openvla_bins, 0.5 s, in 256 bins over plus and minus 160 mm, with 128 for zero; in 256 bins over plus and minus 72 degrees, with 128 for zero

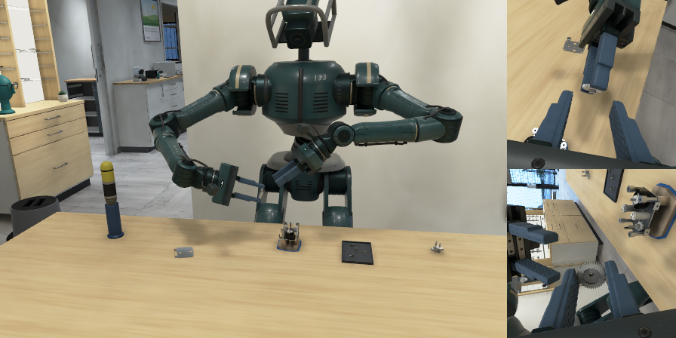R 13 66 1162, 95 26 16, -26 97 -1, 29. L 70 28 1154, -80 59 9, -10 -28 96, 40. Base. Camera 530, -3 -96 -28

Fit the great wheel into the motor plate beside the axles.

131 116 122 161 138 114 57 128 128 128 128 128 128 94 128 128 128
